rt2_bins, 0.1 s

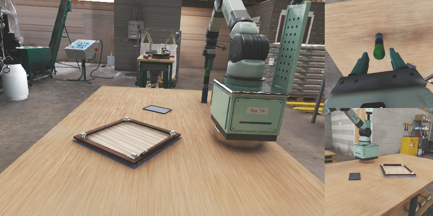R 16 -598 238, 0 -1 -100, -8 100 -1, 60. Camera 373 879 396, -4 -96 -29, -100 3 5

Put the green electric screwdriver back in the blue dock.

0 128 128 137 128 128 128 93
